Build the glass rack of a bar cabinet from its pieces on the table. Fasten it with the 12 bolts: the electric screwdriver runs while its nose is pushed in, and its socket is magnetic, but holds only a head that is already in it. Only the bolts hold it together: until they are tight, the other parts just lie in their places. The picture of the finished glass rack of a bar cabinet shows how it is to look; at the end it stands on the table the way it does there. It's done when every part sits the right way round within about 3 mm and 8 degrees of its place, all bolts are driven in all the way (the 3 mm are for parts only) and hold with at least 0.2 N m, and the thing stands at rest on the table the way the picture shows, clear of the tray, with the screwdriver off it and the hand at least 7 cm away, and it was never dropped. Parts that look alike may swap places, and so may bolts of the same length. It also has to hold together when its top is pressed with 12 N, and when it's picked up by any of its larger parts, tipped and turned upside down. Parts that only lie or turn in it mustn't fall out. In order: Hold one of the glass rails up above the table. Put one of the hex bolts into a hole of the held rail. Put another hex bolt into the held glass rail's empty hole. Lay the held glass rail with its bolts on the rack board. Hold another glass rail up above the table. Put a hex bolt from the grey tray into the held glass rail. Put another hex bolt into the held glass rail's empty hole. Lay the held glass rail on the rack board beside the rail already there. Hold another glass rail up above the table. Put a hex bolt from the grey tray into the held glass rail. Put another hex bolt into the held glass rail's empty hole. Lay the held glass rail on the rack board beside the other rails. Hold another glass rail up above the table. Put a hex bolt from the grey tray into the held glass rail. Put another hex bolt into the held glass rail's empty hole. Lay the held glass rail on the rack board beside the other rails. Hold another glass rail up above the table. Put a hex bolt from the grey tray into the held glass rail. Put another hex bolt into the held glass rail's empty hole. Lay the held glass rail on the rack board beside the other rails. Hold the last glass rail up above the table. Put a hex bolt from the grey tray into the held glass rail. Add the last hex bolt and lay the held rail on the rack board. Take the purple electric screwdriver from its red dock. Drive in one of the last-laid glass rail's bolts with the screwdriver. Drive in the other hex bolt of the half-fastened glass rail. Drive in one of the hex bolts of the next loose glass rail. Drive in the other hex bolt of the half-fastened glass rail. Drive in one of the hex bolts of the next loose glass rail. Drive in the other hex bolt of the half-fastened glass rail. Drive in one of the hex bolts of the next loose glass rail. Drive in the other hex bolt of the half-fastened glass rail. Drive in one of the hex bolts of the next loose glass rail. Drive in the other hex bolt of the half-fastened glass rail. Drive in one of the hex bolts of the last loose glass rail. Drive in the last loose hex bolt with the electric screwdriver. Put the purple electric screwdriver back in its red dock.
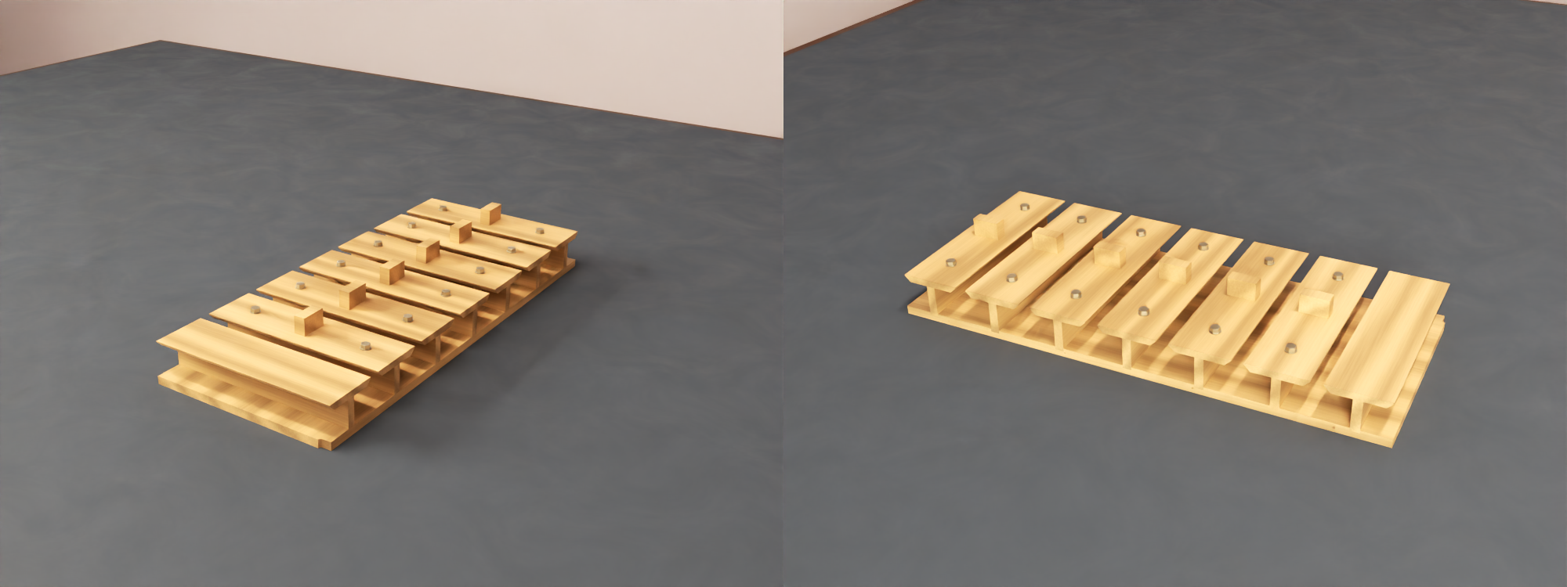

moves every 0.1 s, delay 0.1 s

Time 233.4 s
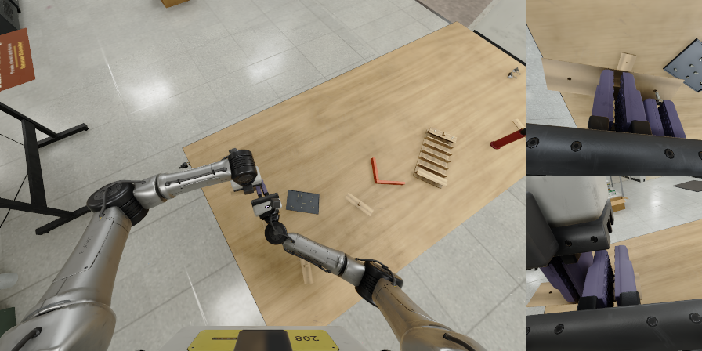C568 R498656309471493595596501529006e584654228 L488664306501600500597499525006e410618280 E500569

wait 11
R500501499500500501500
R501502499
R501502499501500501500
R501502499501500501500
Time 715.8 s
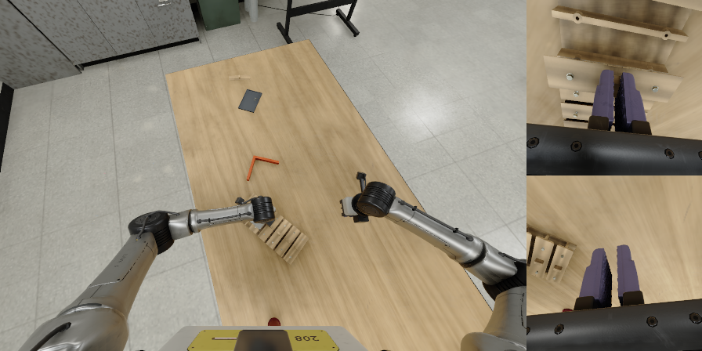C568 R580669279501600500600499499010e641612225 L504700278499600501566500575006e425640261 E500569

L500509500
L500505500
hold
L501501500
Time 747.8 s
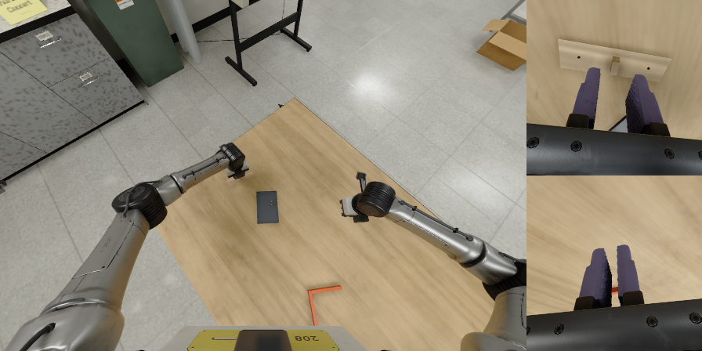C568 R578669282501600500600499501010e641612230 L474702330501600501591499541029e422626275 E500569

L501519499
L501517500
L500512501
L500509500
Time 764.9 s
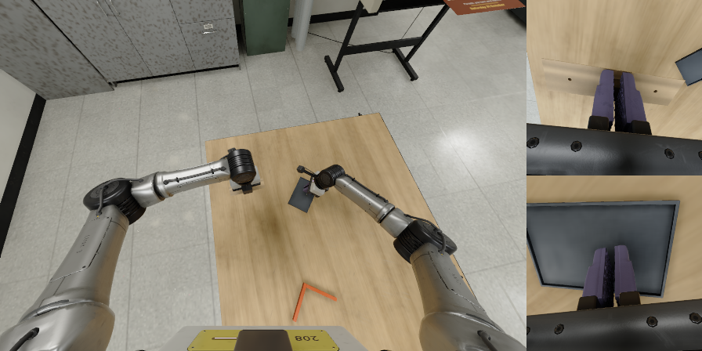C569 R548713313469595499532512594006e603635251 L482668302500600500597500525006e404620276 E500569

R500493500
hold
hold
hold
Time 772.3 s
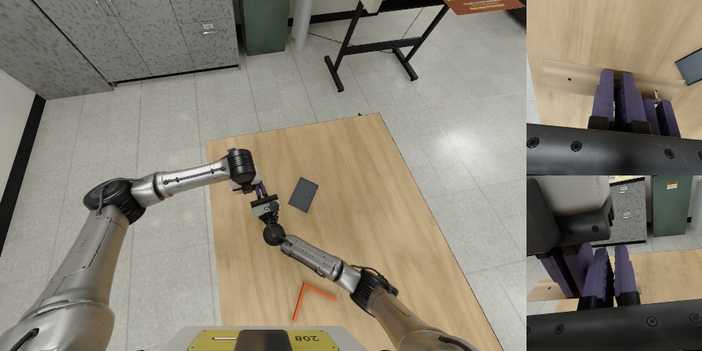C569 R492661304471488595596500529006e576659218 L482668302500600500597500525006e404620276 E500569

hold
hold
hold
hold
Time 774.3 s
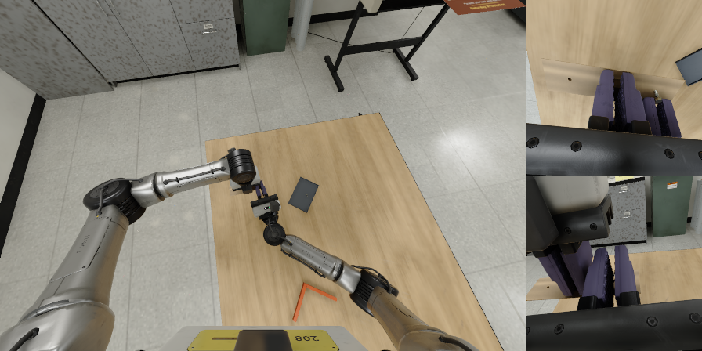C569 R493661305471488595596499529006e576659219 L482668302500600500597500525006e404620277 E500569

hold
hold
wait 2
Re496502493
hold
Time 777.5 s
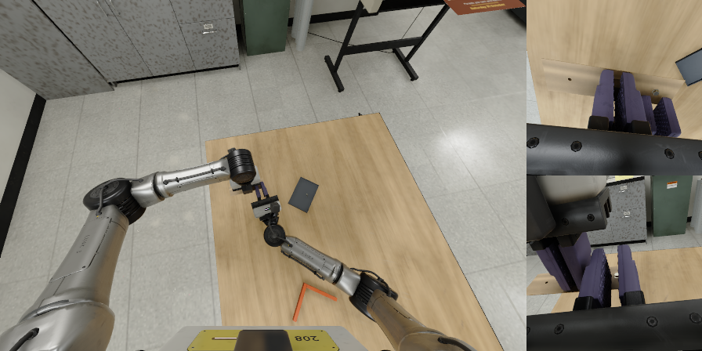C569 R493662303471488595596500529011e576660216 L482668302500600500596500526006e404620276 E500569

R508502482499500498500 L500500499500485500500
R514506483495499495500 L501500499500476500500
R520511488491499492503 L501500499500469500500
R527517495486499488500 L501500500500466500500
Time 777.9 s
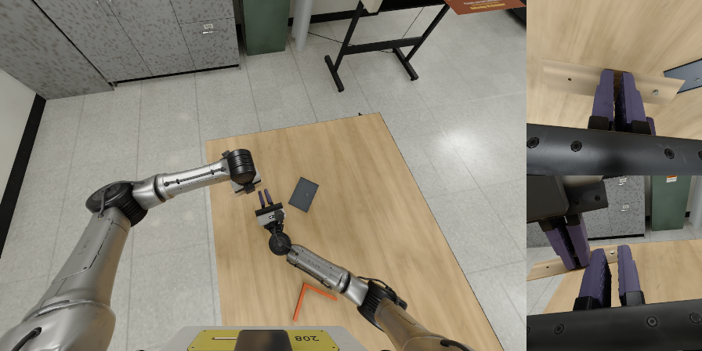C569 R499665296469497595595495530011e582659209 L482668302500600500583500556006e405623275 E500569

R530521503482498484500e532488506 L500500500500470500500
R531524509479495481500 L499500501500478500500
R533527513477493480496 L500500502500486500500
R536530513475492479500 L500500501500493500500
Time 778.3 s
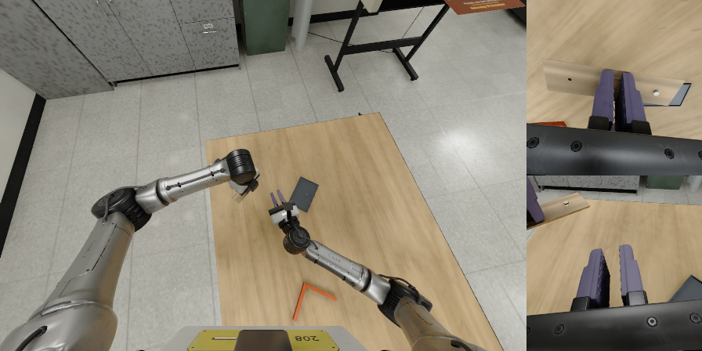C569 R512675299468532589590481539014e597652217 L482668303500600500560500580006e406626273 E500569

R539532512474490479500e541464550
R539534512473488480506
R540534512473486481500
R539533511472485482500
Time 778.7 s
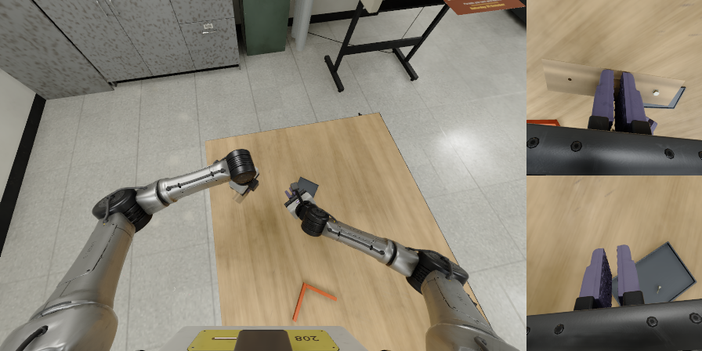C569 R528689304470571564575476562010e612637237 L482668303500600500558500581006e406626272 E500569

R539531510472484484500
R537529509474484487500
R533528507477485490500
R526524504481488493500
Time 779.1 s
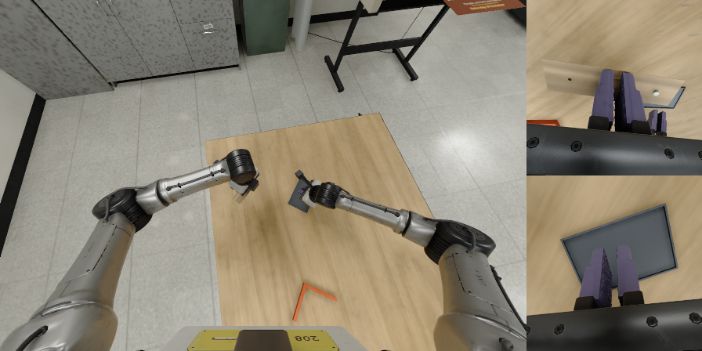C569 R543702308476593527554489583010e615623253 L482668303500600500558500581006e406626272 E500569

R518519503486491495500
R510513501492495498500
R504508500496498499500
R502504499
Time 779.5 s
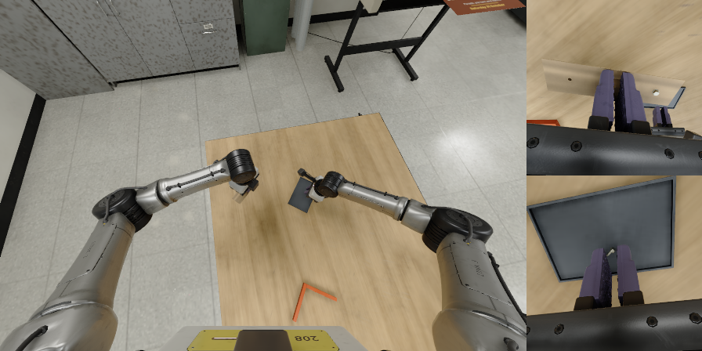C569 R549708309478597512546499589010e612621257 L482668302500600500558500581006e406626272 E500569

hold
hold
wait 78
R500498500
R500494500
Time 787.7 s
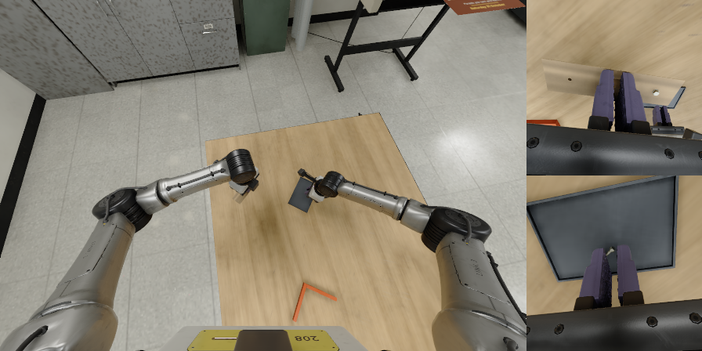C569 R549708309479597512546499589010e612622257 L482668302500600500558500581006e406626272 E500569

R502488499500502500500
R506480495498506499500
R511474490496511499500e517485495
R516470484494519498500
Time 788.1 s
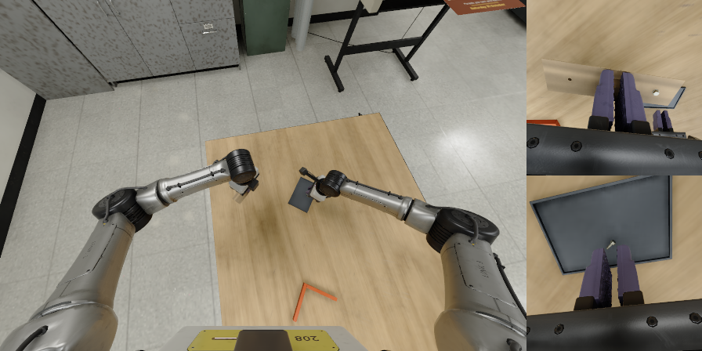C569 R550701307480597511552501586010e617618255 L482668302500600500558500581006e406626272 E500569

R521468477493526497500
R523467470492532496500
R525467466491536496500
R527467465492537495500
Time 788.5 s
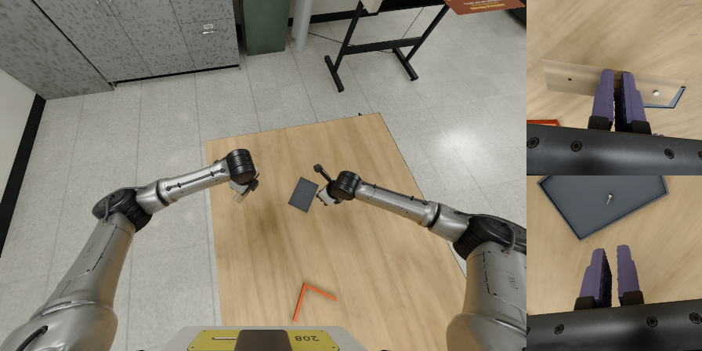C569 R559688297488599508581505558010e628610247 L482668302500600500558500581006e406626272 E500569

R527470466493535494500
R523474470494531495500
R518479476496525496500
R512484483497518497500
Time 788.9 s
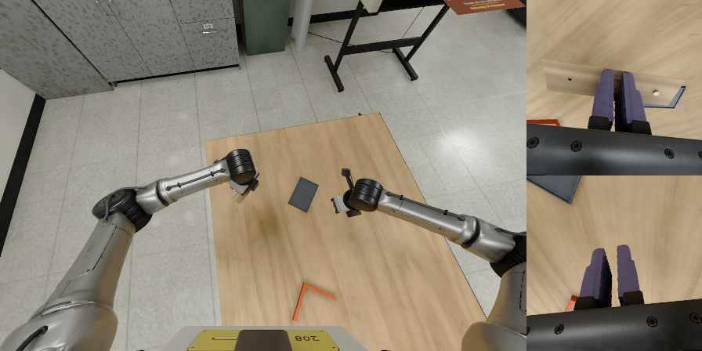C569 R570675283498600502599502513010e636603238 L482668302500600500558500581006e406626272 E500569

R507490490498511498500
R503496496
hold
hold
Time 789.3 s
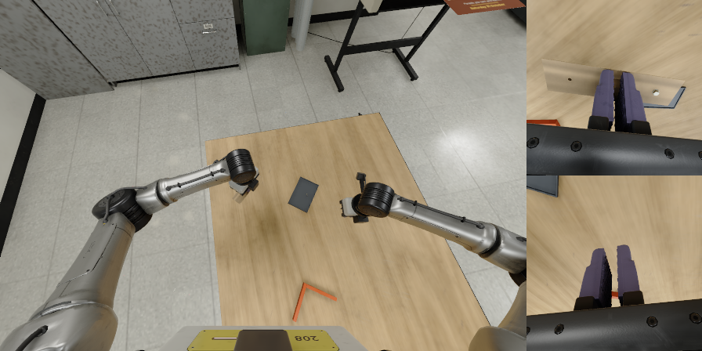C569 R573672280500600500600500500010e637601236 L482668302500600500558500581006e406626272 E500569

hold
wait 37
R498502502501500500500
R495506506
R490513512503500500500e491509512
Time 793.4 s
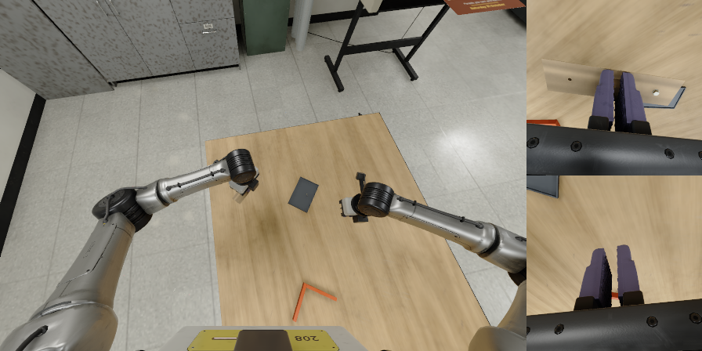C569 R572673281500600501600500500010e637603237 L482668302500600500558500581006e406626272 E500569

R485520520504499500500
R479526526506499500500
R474530528507499500500
R472533529508499500500
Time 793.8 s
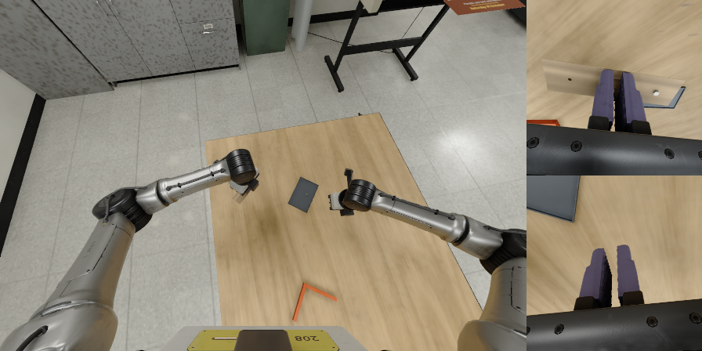C569 R565682289500600508600500501010e631608242 L482668303500600500558500581006e406626272 E500569

R472534531508499500500
R474535529508499500500
R475535527507498500500
R480532522506499500500
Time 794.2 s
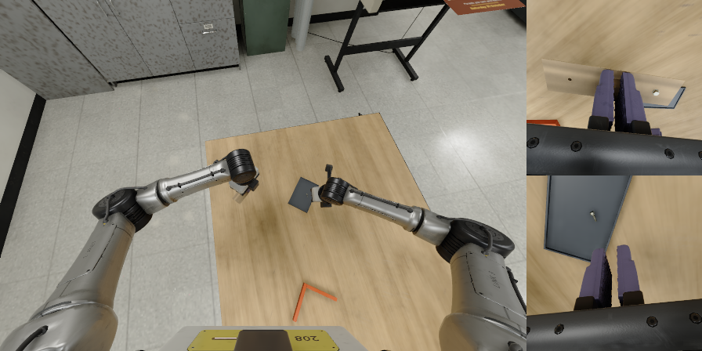C569 R552698303500598519600499503010e616623251 L482668302500600500558500581006e406626272 E500569

R485528517505499500500
R491521511504499500500
R496514505
R499507502e496501502
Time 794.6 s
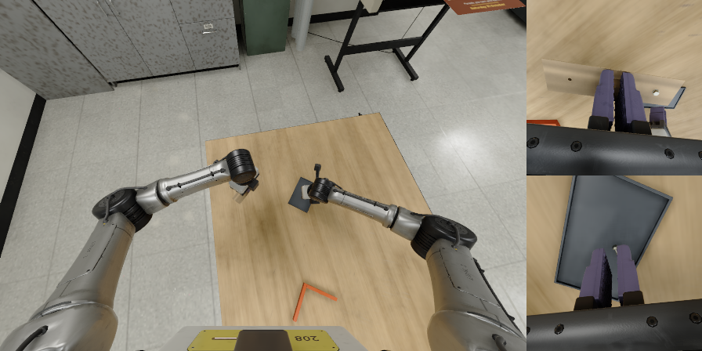C569 R548707308500597524600499504010e609629253 L482668302500600500558500581006e406626272 E500569

hold
hold
hold
hold
hold
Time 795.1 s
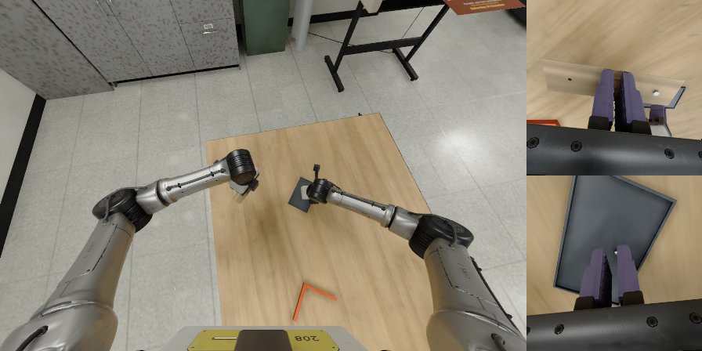C569 R548708308500597524600499504010e608629254 L482668302500600500558500581006e406626272 E500569

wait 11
R500501500
R500503503500497500500
R499506507499494501500
R499508510499492501500
R499508510499491501500
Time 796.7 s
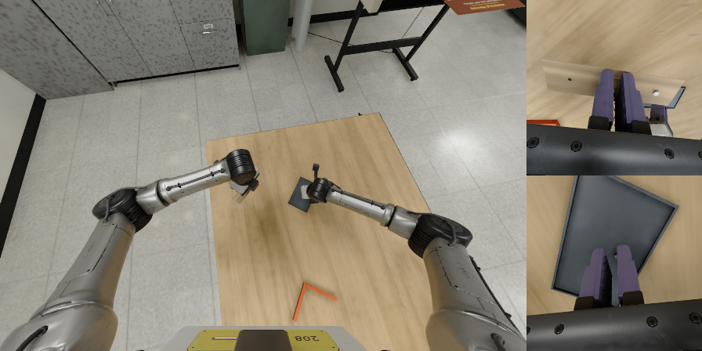C569 R548710310498597524600500510010e607628255 L482668302500600500558500581006e406626272 E500569

R499508506499493500500
R499506502
R500505500
R501503500
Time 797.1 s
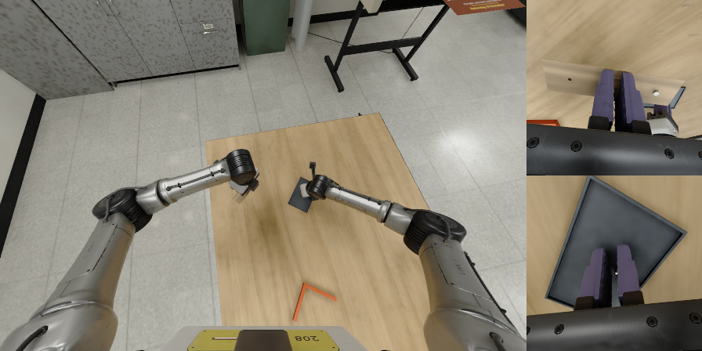C569 R547713312496597522598500518010e605629256 L482668302500600500558500581006e406626272 E500569

R501502500
R500502500500500500496
hold
hold
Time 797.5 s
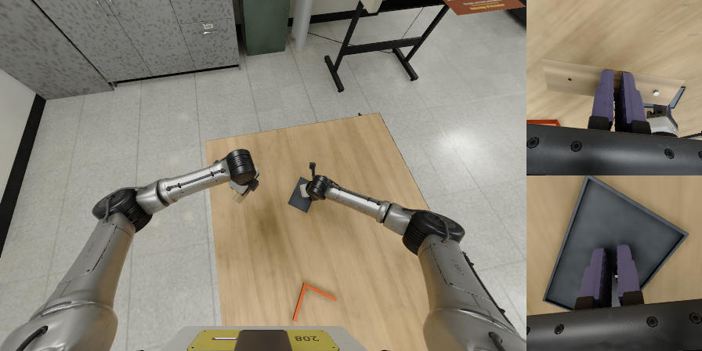C569 R547714313496597522598500518010e605629256 L482668302500600500558500581006e406626272 E500569

hold
hold
R500496500
R500491500
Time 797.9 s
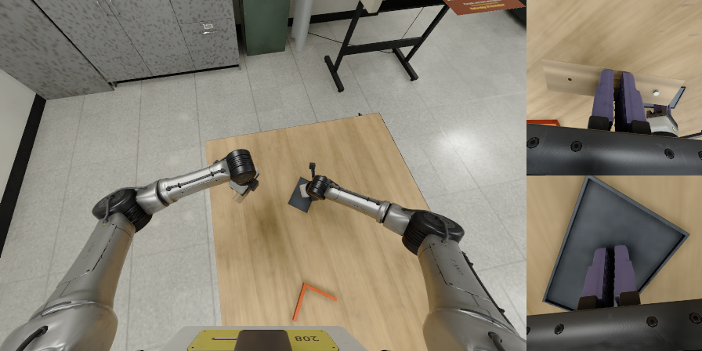C569 R547713312496597522598500518006e605629256 L482668302500600500558500581006e406626272 E500569

R500492500
hold
hold
hold
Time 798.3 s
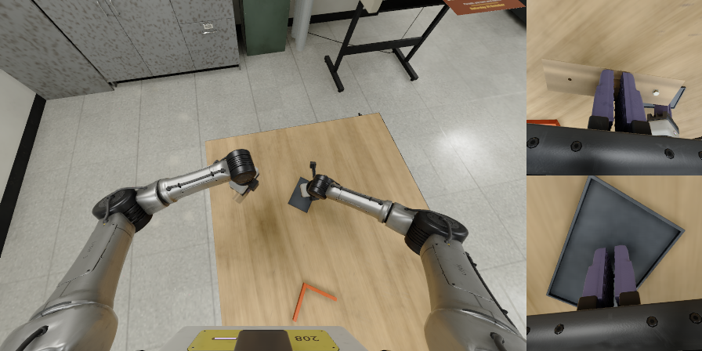C569 R547711312496597522598500517006e606628256 L482668302500600500558500581006e406626272 E500569

Re493527473
hold
hold
R501499502
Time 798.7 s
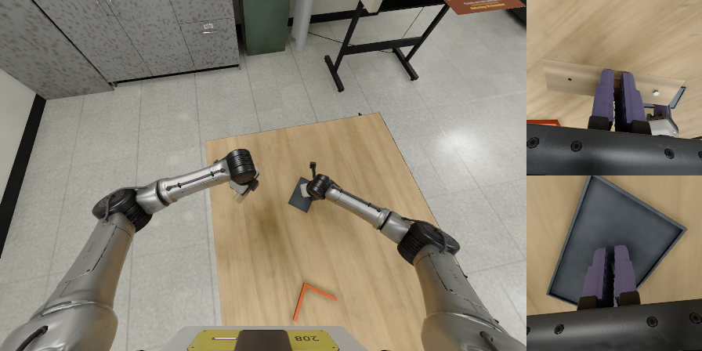C569 R547711312496597522598500518006e604635250 L482668302500600500558500581006e406626272 E500569

hold
hold
hold
hold
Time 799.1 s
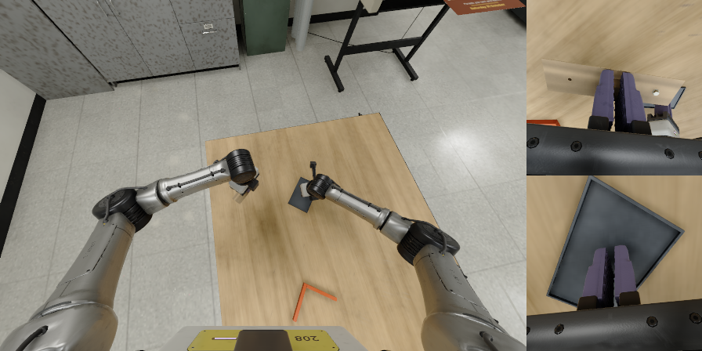C569 R547711312496597522598500517006e604635250 L482668302500600500558500581006e406626272 E500569

hold
hold
hold
hold
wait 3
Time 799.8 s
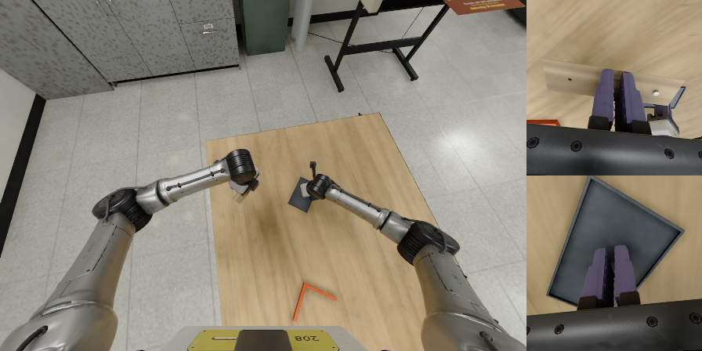C569 R547711312496597522598500517006e604635250 L482668302500600500558500581006e406626272 E500569

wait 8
R498498499501500501500
R495494498503500502500
R488489496507501504500
R479484494511501506500
R470479490516502508500
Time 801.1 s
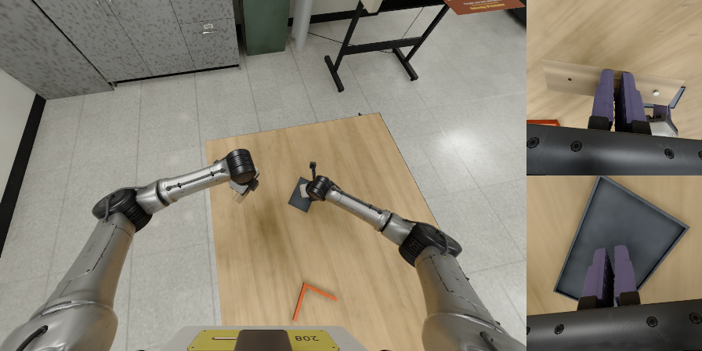C569 R544708311492595529599503517006e606636246 L482668303500600500558500581006e406626272 E500569

R462475485520502510500
R458473482523502511500
R456471483524502510500
R456471484523503508500e481524472
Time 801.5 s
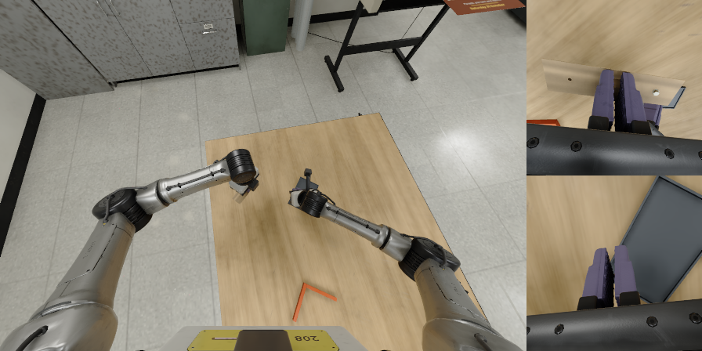C569 R528697305481581556598512516006e603643235 L482668302500600500558500581006e406626272 E500569

R454472484523503507500
R455472484524504505500
R456470483523505503500e462524473
R458469483523506501500
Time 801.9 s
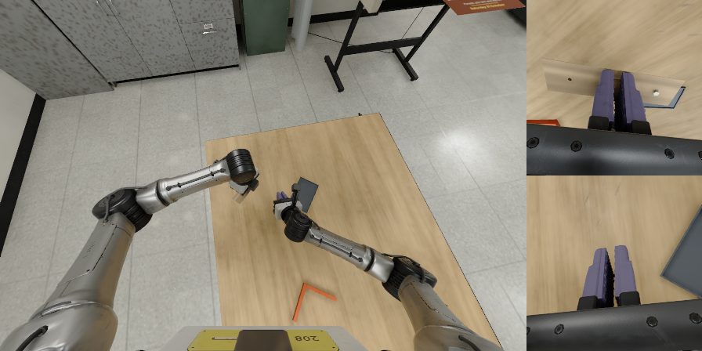C569 R510685298478556580598515516006e590654223 L482668302500600500558500581006e406626272 E500569

R460469483523507499500e457518480
R460470481523508497500
R459470481523508495500
R460472483521508495500e453509493
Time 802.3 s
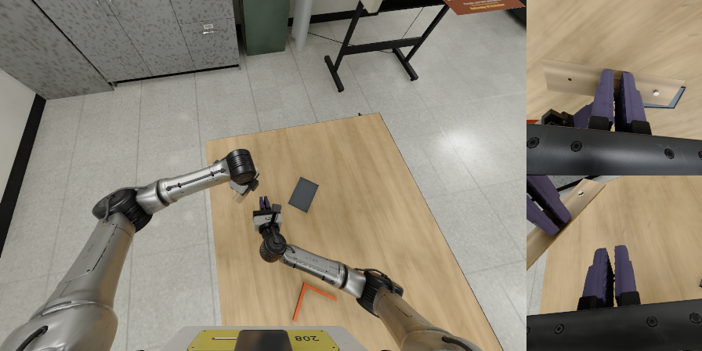C569 R495673292487531594599510511006e577659217 L482668303500600500558500581006e406626272 E500569

R463475486520508495500
R470479494517507496500
R478484502512505497500
R487489511508503498500
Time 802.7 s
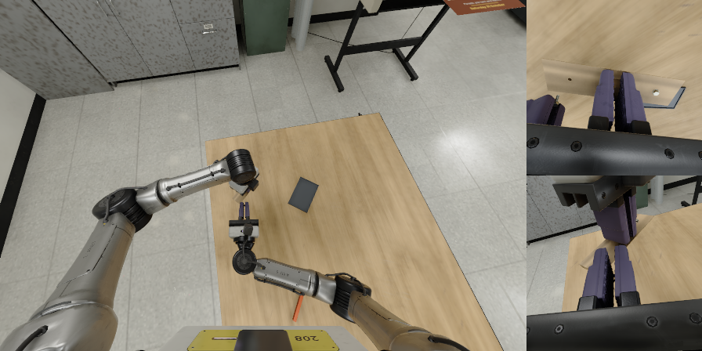C569 R478662286500502600600500500006e555662216 L482668302500600500558500581006e406626272 E500569

R494495518
R498498518
R500500514
R501500507
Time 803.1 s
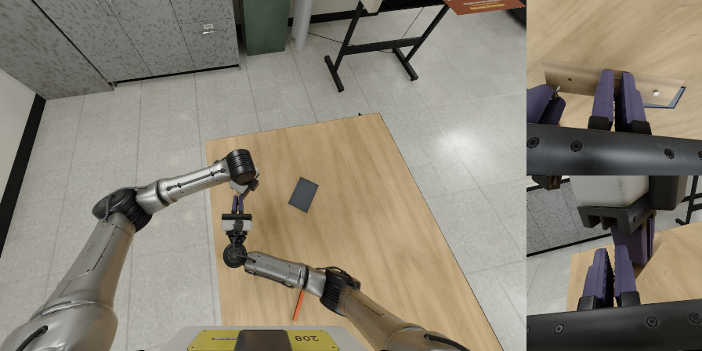C569 R476660293502497600600499498006e552661221 L482668303500600500558500581006e406626272 E500569

R501500503
hold
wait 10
R499501500500500499500
R499502501
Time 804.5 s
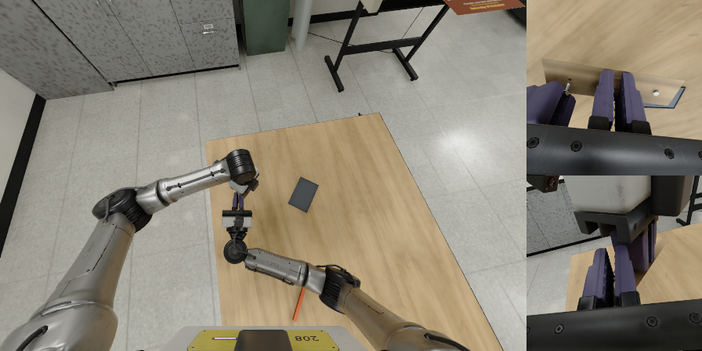C569 R476660294502497600600499498006e552661221 L482668302500600500558500581006e406626272 E500569

R499503501
R500502501499500500500
R500501500
hold
